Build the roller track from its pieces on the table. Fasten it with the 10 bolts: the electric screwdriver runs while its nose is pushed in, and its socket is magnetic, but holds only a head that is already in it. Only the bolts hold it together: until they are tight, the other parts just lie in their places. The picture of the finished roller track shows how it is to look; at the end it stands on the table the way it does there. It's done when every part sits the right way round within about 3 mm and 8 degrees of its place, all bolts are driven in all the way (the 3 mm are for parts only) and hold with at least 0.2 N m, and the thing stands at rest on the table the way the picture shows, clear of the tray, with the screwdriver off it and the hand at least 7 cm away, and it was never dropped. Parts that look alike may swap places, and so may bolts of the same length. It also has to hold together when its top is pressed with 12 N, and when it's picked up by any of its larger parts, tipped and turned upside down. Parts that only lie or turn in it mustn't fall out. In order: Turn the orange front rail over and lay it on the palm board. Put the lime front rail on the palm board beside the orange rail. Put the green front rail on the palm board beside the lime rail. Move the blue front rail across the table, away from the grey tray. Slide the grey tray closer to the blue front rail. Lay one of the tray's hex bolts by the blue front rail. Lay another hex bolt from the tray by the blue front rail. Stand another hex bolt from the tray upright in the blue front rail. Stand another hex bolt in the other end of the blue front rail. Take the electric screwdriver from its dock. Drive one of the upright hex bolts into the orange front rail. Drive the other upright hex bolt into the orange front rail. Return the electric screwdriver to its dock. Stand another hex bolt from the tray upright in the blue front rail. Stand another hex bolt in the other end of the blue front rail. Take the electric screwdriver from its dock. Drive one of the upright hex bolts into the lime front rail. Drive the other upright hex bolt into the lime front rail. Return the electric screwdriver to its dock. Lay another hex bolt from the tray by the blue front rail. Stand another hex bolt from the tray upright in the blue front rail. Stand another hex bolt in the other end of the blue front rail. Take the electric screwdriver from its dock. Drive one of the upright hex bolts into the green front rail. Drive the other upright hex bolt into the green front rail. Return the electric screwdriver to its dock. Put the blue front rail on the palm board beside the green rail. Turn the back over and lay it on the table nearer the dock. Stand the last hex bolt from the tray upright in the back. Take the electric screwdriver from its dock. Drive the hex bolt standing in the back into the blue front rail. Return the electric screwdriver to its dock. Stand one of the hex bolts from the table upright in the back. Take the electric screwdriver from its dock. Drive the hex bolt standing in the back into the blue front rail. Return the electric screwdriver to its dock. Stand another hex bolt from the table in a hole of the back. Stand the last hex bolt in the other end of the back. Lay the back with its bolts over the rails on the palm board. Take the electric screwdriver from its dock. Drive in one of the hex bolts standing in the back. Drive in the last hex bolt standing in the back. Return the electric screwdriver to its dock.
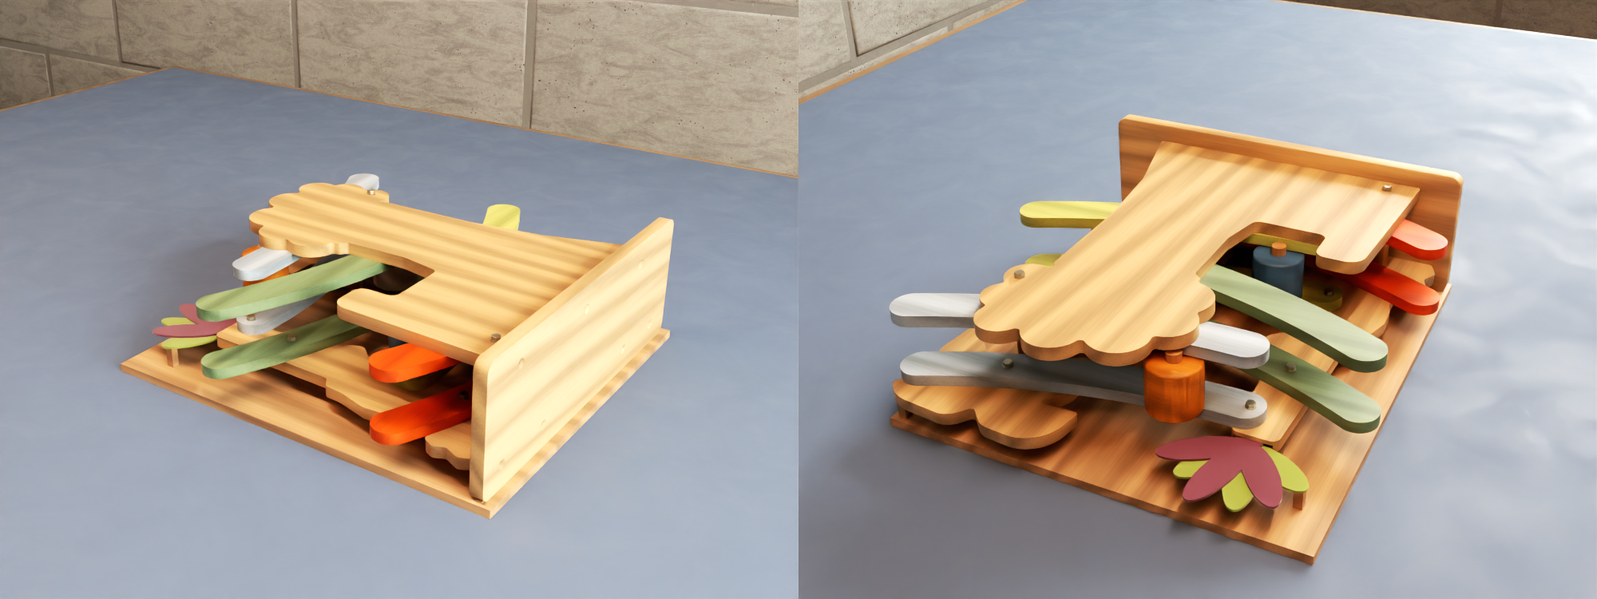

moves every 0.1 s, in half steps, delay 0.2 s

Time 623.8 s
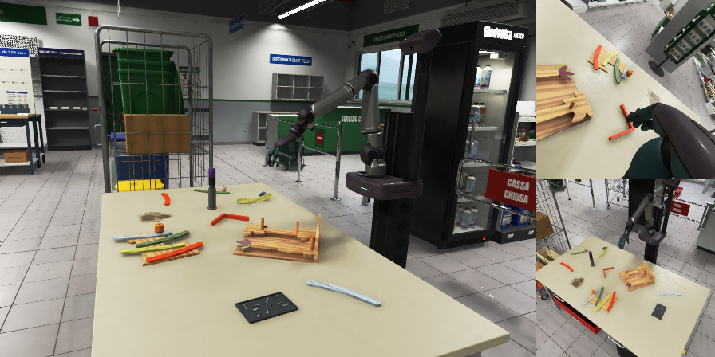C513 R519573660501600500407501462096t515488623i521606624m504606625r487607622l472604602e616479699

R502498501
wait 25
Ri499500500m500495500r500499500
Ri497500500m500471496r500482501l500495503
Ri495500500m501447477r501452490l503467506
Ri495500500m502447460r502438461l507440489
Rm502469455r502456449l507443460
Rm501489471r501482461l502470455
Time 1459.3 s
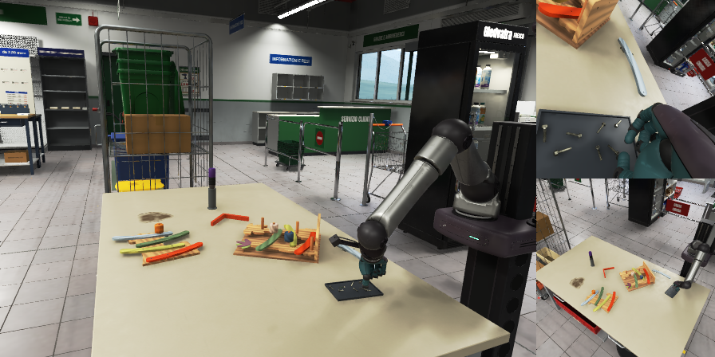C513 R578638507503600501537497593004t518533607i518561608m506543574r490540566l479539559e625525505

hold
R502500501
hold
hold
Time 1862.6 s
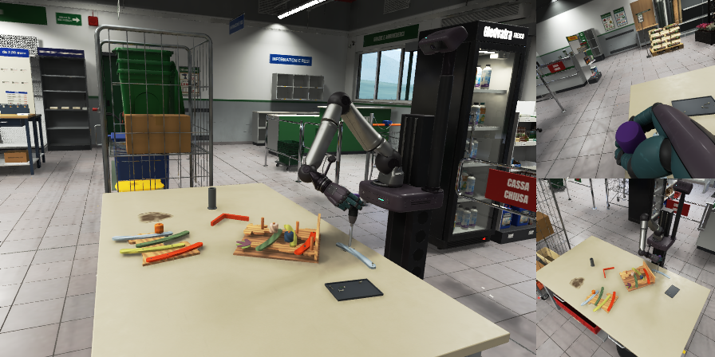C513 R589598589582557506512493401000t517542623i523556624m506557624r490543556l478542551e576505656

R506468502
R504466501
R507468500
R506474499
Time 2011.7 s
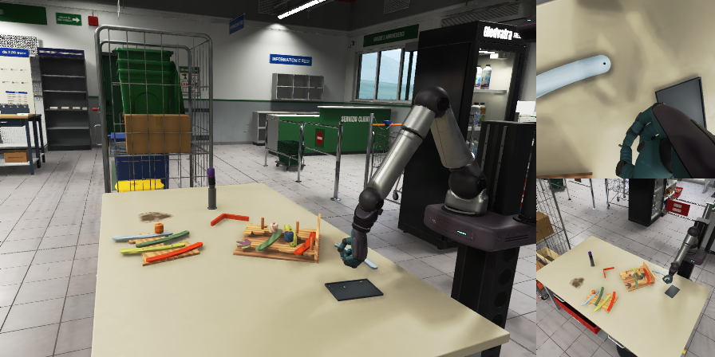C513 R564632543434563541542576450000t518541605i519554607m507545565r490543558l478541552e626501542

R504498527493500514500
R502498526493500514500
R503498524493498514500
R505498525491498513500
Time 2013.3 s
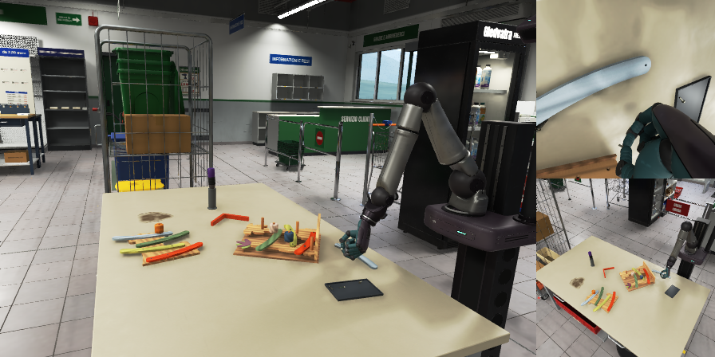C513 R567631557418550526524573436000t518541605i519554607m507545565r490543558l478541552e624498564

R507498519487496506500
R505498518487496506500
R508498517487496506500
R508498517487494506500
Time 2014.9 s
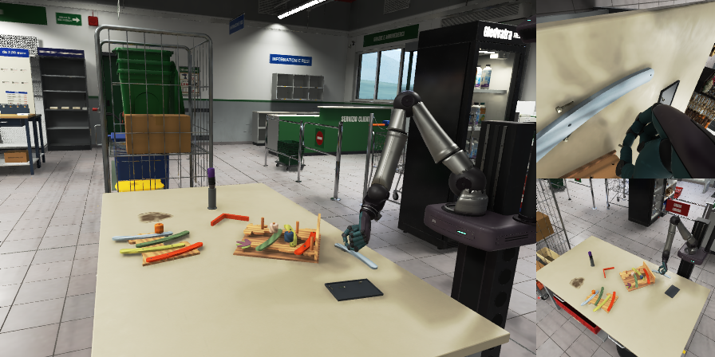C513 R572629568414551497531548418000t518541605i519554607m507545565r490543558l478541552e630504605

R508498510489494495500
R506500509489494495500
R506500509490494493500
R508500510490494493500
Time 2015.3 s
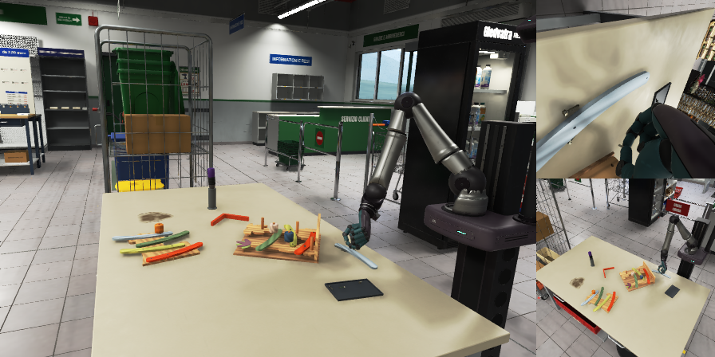C513 R573629569415553490535542416000t518541605i519554607m507545565r490543558l478541552e632505609

R508498510492494495500
R508498510492494495500
R508498510493494493500
R508500510491494492500
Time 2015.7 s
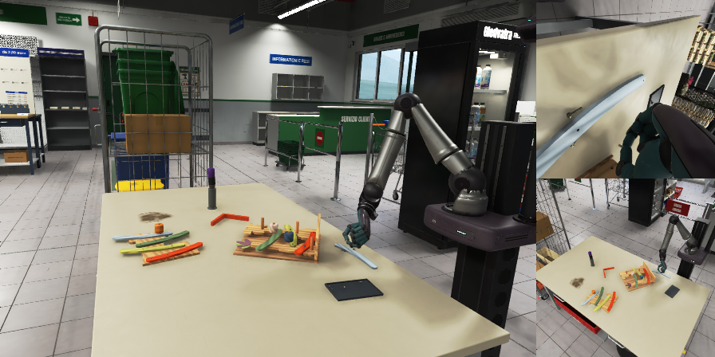C513 R574629570418555485539536415000t518541605i519554607m507545565r490543558l478541552e632505609

R506498509491494492500
R506500509491494492500
R506498509491494492500
R506500509492494490500
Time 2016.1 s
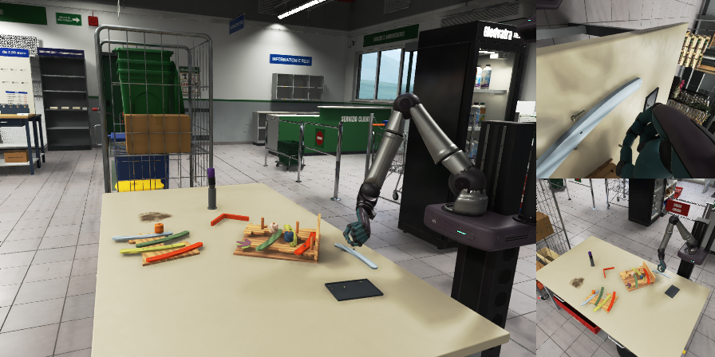C513 R575629572421558479544529415000t518541605i519554607m507545565r490543558l478541552e631506609

R506500509492494490500
R504502508494494491500
hold
hold
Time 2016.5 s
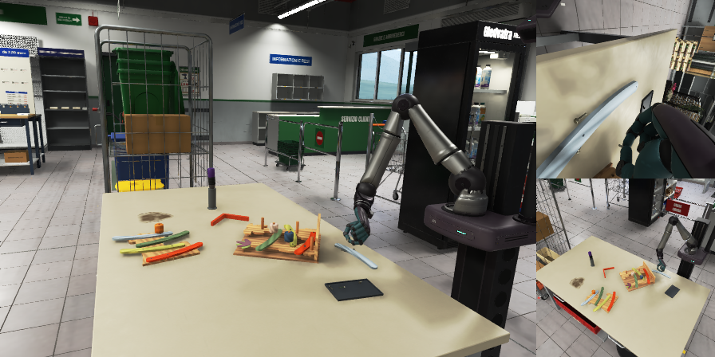C513 R576630573425561473549522416000t518541605i519554607m507545565r490543558l478541552e629507608

hold
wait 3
R503498502498498496500
R507498507496496492500
R507498512493494488500
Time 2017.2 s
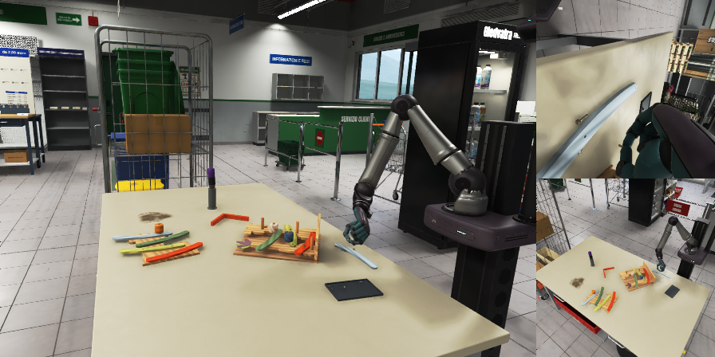C513 R576630574427562472550521416000t518541605i519554607m507545565r490543558l478541552e629507608

R507500512493494486500
R506502513491492485500e489514505
R505504515492492483500
R502506516492492483500
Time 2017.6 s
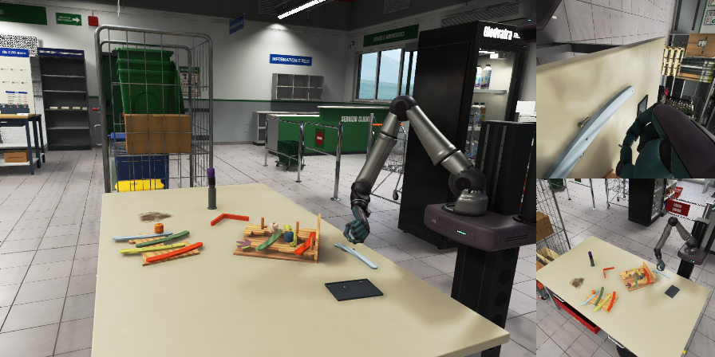C513 R577630575433566466554513417000t518541605i519554607m507545565r490543558l478541552e627508608

R501512517494494484500
R500520519494494487500
R501526520497496491500
R500528514
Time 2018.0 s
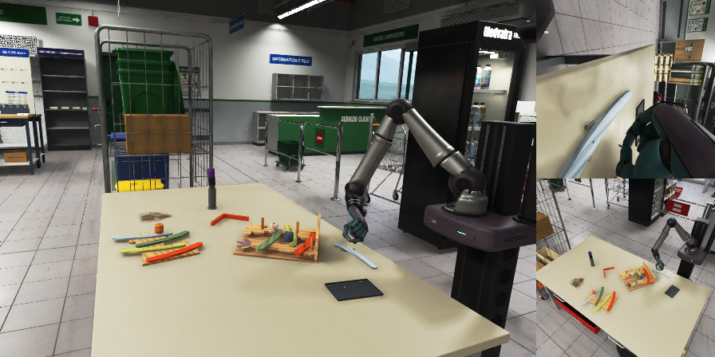C513 R578632578441570461559504419000t518541605i519554607m507545565r490543558l478541552e624512609

R501528510501498496500
R501522506
R501514503
hold
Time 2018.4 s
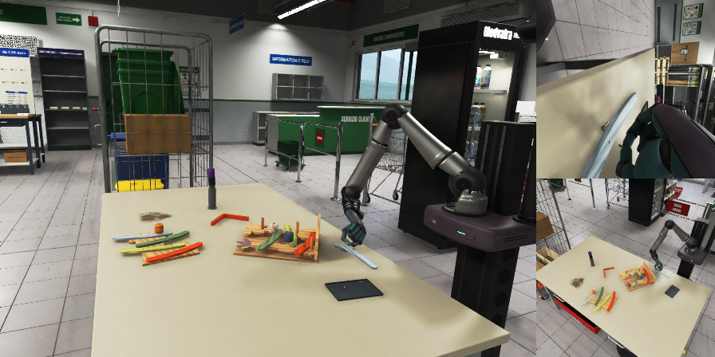C513 R578637580444572459560501420000t518541605i519554607m507545565r490543558l478541552e621517611

hold
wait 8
R503500499499500502500
R503500499497500505500
R504500501493500510500
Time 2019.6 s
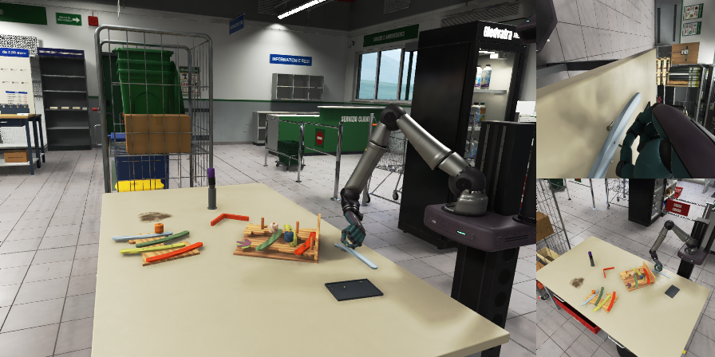C513 R577638580444572459560502420000t518541605i519554607m507545565r490543558l478541552e620517611

R505500503488500514500
R505500503485500519500
R507500504484500521500i500497498
R507500504483500522500
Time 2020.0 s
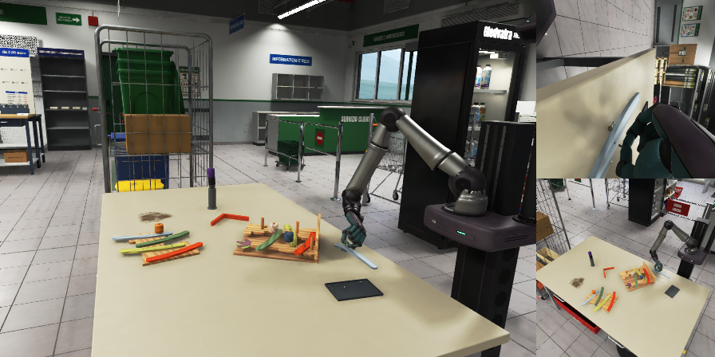C513 R578638581439565455560501420000t518541605i519554607m507545565r490543558l478541552e622520615

R508502503483500522500
R505502503484500521500e516532544
R504502501489498517500
R503500499492498512500
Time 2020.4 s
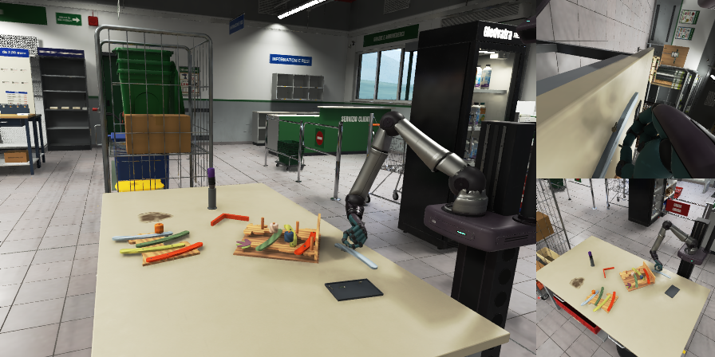C513 R578638581432554450560501420000t518541605i519554607m507545565r490543558l478541552e624523621

R503500499496500507500
hold
hold
hold
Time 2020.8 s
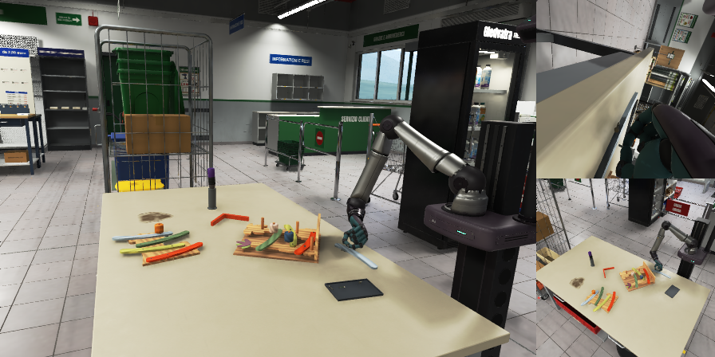C513 R578638581429547448560502420000t518541605i519554607m507545565r490543558l478541552e625527625

hold
R503500499
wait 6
R504500498
R504502498501498498500
R503504499
Ri500497499
R501502498
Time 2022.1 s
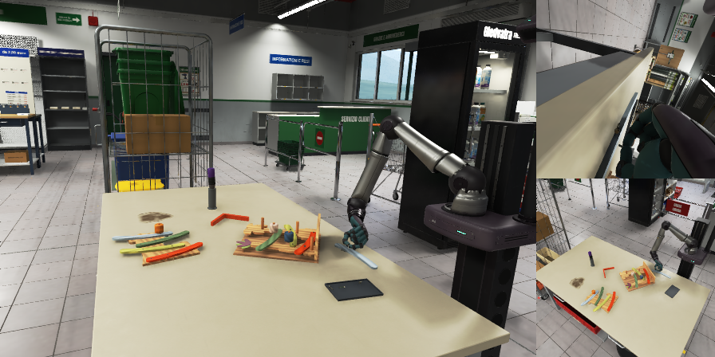C513 R579638581429547447560501420000t518541605i519554607m507545565r490543558l478541552e625527625

R499500497
R499500497
R499500497
R501500496498500503500
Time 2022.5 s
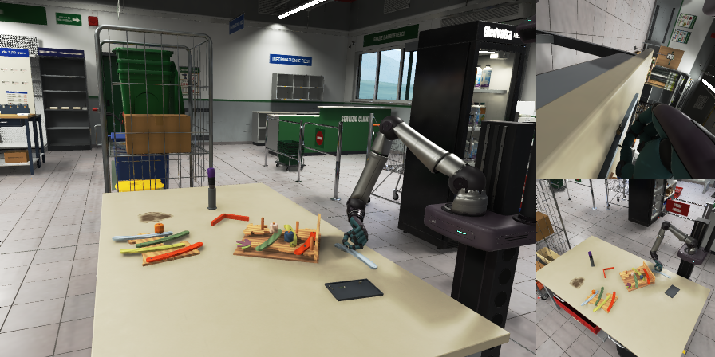C513 R578639581430547447561501420000t518541605i519553607m507545565r490543558l478541552e625528625

R501500496496500507500
R501500498493500510500
R502500501492500512500t500503499
R503500499491500513500
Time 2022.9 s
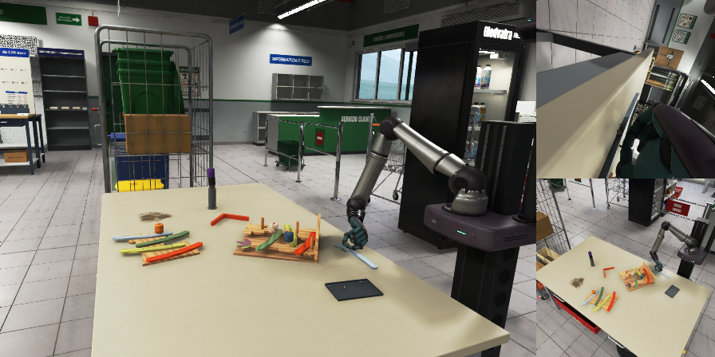C513 R578639580429545446561501420000t518541605i519553607m507545565r490543558l478541552e625529626

R503502499491500513500
R504502498493500510500
R506502499494500506500
R506500499
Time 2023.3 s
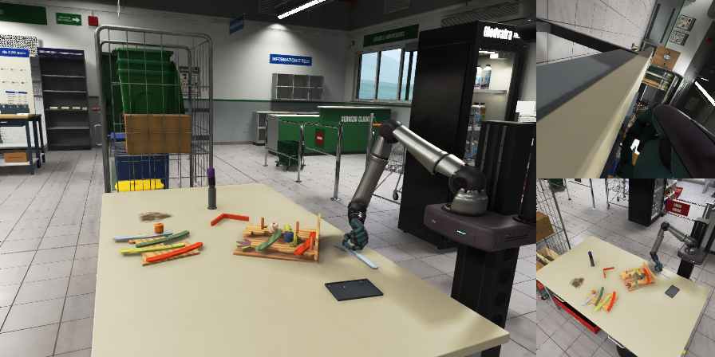C513 R578639580426538445561502420000t517541606i519553607m507545565r490543558l478541552e626532629

R504498501499500502500
hold
R503498499
hold
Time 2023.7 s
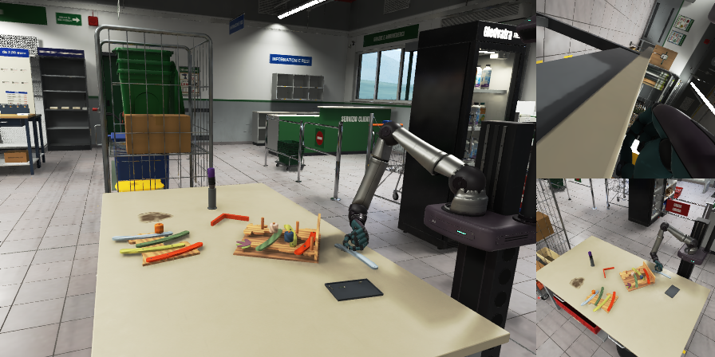C513 R579639580425534444560502420000t517541606i519553607m507545565r490543558l478541552e627534631

hold
Ri500499500
hold
hold
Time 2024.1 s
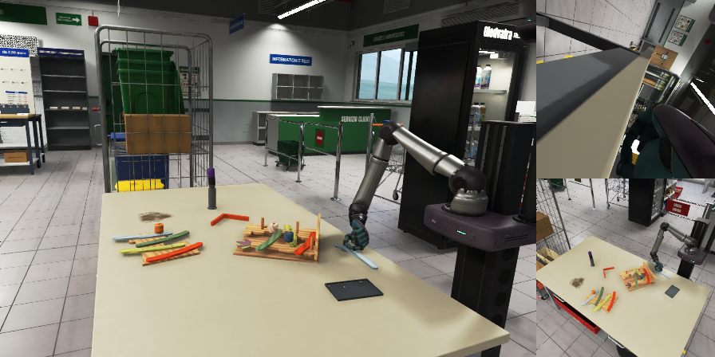C513 R579639580425534444560502420000t517542605i519552606m507545565r490543558l479541552e627534631

hold
Ri500499500
hold
hold
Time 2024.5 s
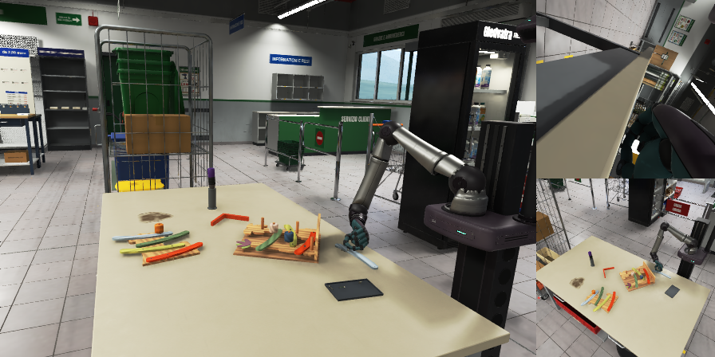C513 R579639580425534444560502420000t517542605i519552607m507545565r490543558l479541552e627534630

hold
hold
hold
Rm500499501r500499501l500500501
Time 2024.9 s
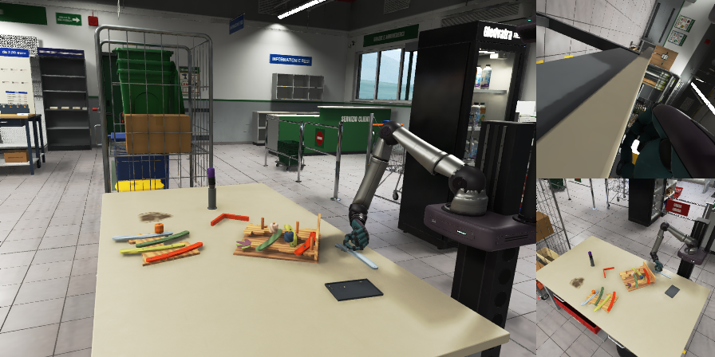C513 R579639580425535444560502420000t517542606i519552607m507545565r490543558l479541552e627534630

Rt501500500i500501500m500499504r500499503l500499503
Rt500497501i499503501m500499507r500498506l501498505
Rt500496501i499504501m500499508r500498507l501498506
Rm500500506r500499505l500500504
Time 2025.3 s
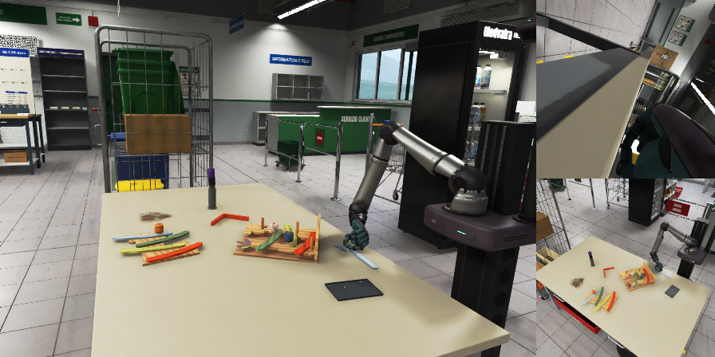C513 R579639580425535444560502420000t517542606i519552607m507544566r490542559l479540553e627534630

Rm500500502
Rm500501501
hold
Rt500498500i500502500
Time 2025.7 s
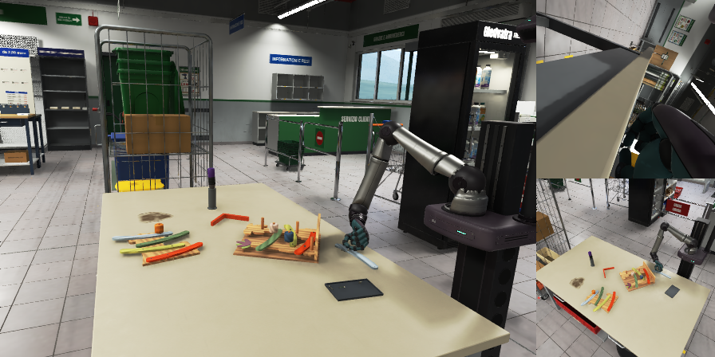C513 R579639580425534444560502420000t517537606i519557608m507544574r490540566l479539559e627534630

hold
Ri500501500
hold
Rt500497500i499503500
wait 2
Ri500501500
R503498499
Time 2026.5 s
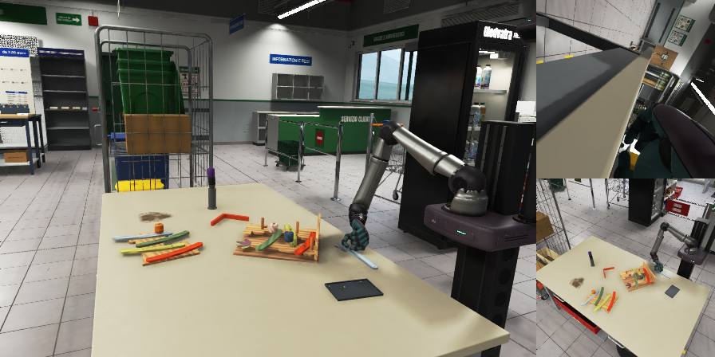C513 R579639580425534444560502420004t517534606i518561608m507544574r490540566l479539559e627534630

R503494499
R503486502502500497500
R507476504507500490500
R508466505513500484500
R511462505520500477500e508426455
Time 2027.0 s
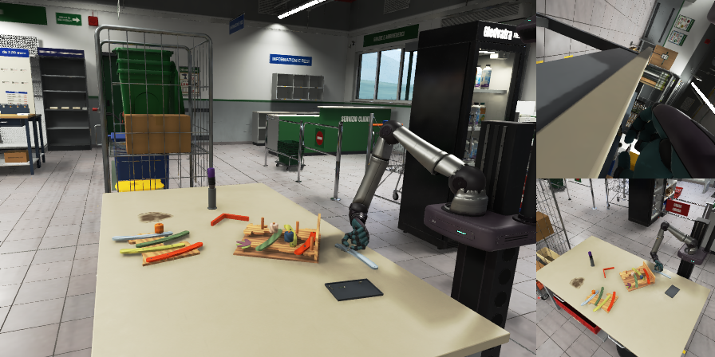C513 R579637581426537444560502420004t517533606i518561608m507544574r490540566l479539559e627531629

R512464503521500475500
R511470502517500478500
R506480502511500483500
hold
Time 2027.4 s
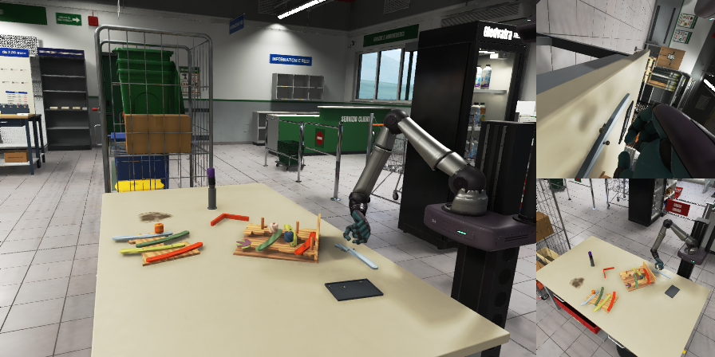C513 R581632582431552449561502420004t517533606i518561608m507544574r490540566l479539559e628519621

hold
hold
hold
hold
hold
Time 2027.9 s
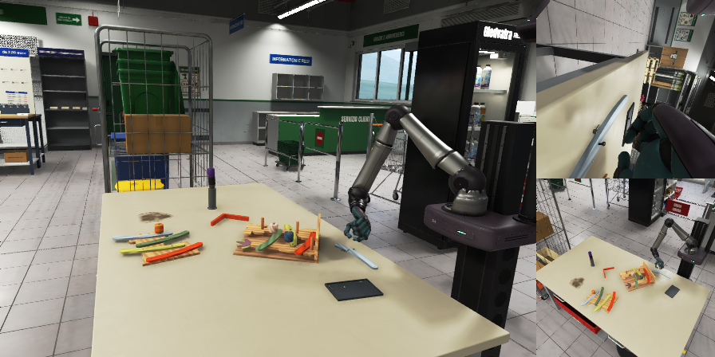C513 R581631582434556450561501421004t517533606i518561608m507544574r490540566l479539559e628517619

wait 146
R499496497502500501500
R495494497505502503500
R490488493509504508500
R483486493515506514500
R476486493520508520500
R467486495528510523500
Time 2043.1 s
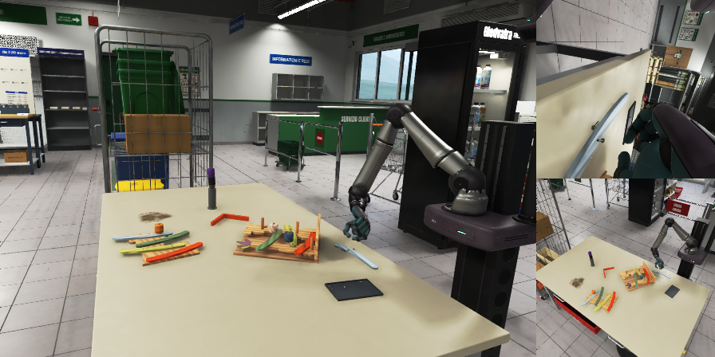C513 R579629582431555454559507420004t517533606i518561608m507544574r490540566l479539559e629514618

R461490501534512525500
R458494506538514523500
R459496511541514517500
R462496514543512511500
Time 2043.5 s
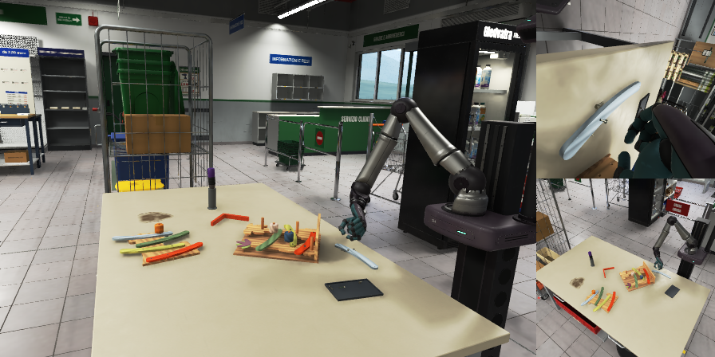C513 R574628582422553467552527419004t517533606i518561608m507544574r490540566l479539559e631510614

R467498514544512505500
R471502515545510501500
R477504513545508496500
R481506514544508491500
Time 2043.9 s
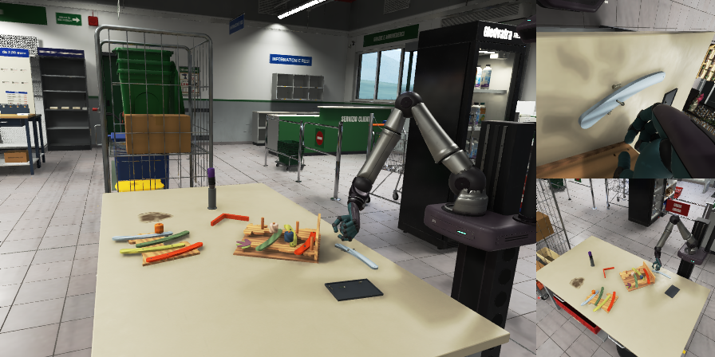C513 R566628586417554488544552427004t517533606i518561608m507544574r490540566l479539559e632503606

R488506511543506485500
R495506508542504480500
R498508506538502475500
R503510502536500471500
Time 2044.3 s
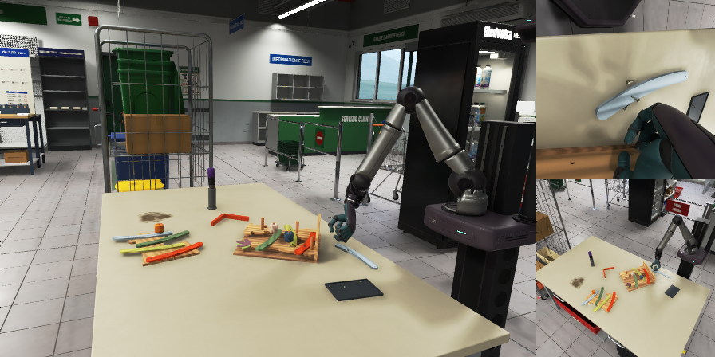C513 R564629588421561506547566441004t517533606i518561608m507544574r490540566l479539559e628499592

R508512498531500468500
R514514493529498464500
R519514489525496462500e464530373
R522512485520496458500e465538379
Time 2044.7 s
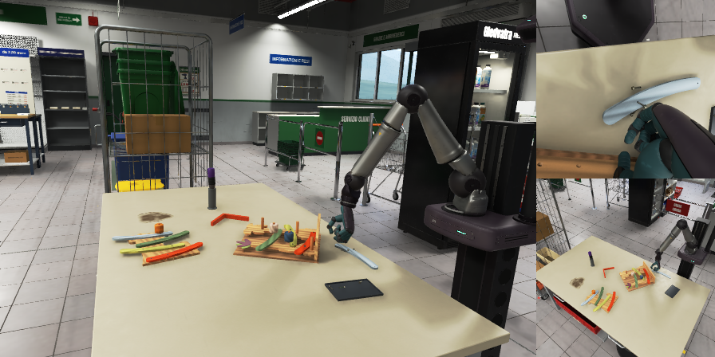C513 R564631589431571517557567453004t517533606i518561608m507544574r490540566l479539559e623499576

R523512484514494457500e466546391
R524512482511494454500e464554409
R526514479504494454500e463556425
R528512475499494454500e464558438
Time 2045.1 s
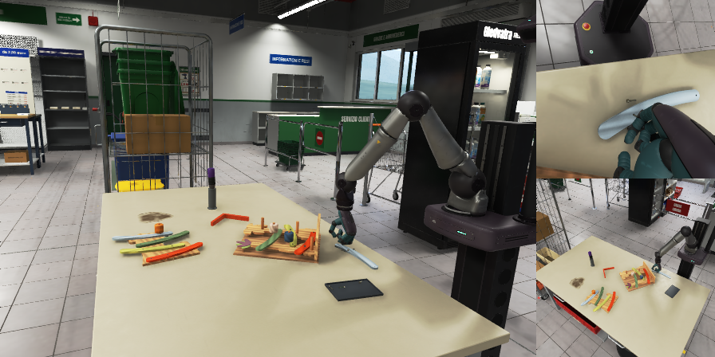C513 R568634586450583523574555461004t517533606i518561608m507544574r490540566l479539559e617504555

R526510474494492455500e463558454
R524508475488492456500e464560467
R521506478481492459500e462560482
R518504480478492461500
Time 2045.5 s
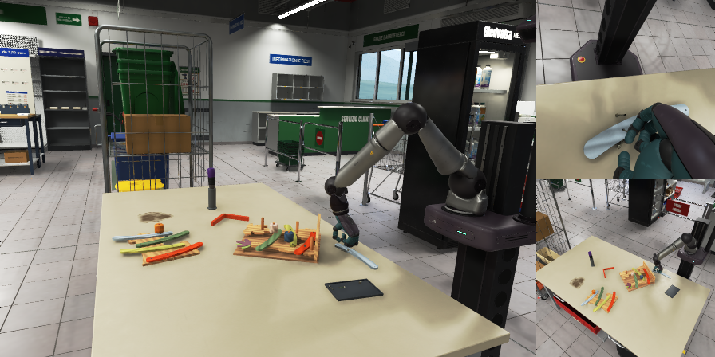C513 R574637581476595519589530465004t517533606i518561608m507544574r490540566l479539559e609516543

R514504485474492466500
R511502490477494470500
R506502494481496478500
R503500495485498486500
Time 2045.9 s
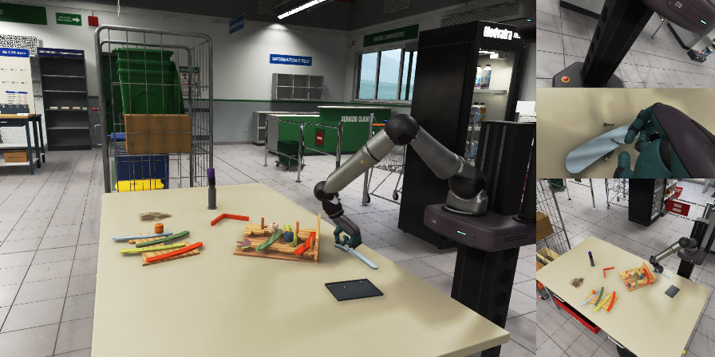C513 R578638578496600505594505467004t517533606i518561608m507544574r490540566l479539559e603524544

hold
hold
R502500501
hold
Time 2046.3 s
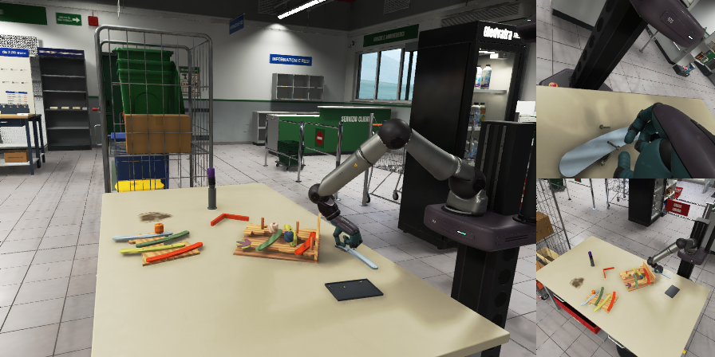C513 R578638577503600499595497468004t517533606i518561608m507544574r490540566l479539559e601527547

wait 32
R503502502
R504504505
R506508509500504500500
R510512511500506500500
R508516510
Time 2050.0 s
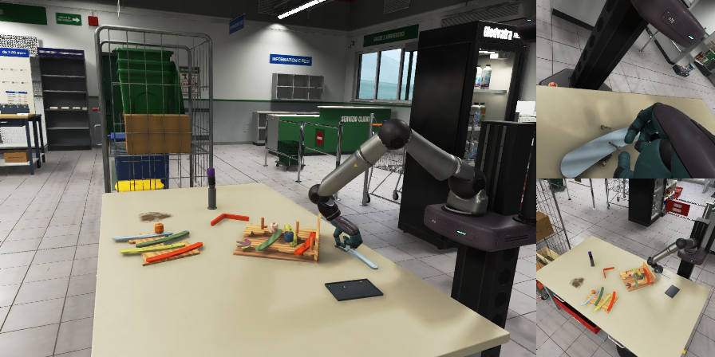C513 R578639577502600499594497467004t517533606i518561608m507544574r490540566l479539559e601527548

R506518506
R503516502
R503510502
hold
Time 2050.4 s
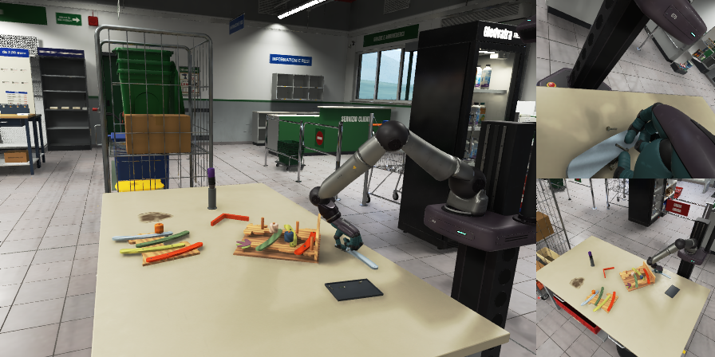C513 R579642578503600499594497465004t517533606i518561608m507544574r490540566l479539559e600529548

hold
Rt500501500
Rt500503499i500497499m500500498r500500499l500500499
Rt501506498i501495498m500500497r500500497l500500497
Rt501506498i501495498m500500497
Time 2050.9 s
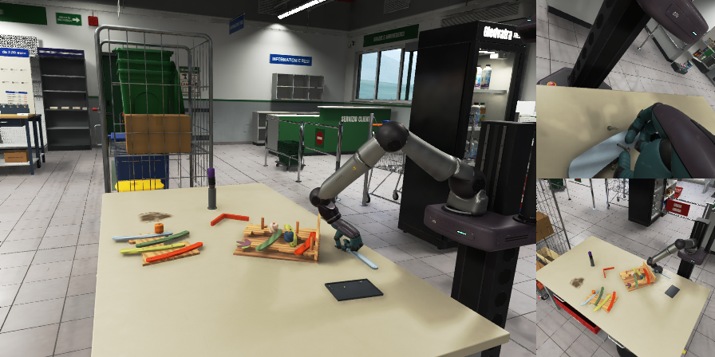C513 R579642578503600499594497465003t517534606i518560607m507544574r490540566l479539559e599529548

R502502501m500500497r500500497
Ri500498500m500500497r500500497l501501498
Rt500502499i500498500m500500497l501501498
Rm500500497r500500497l501501498
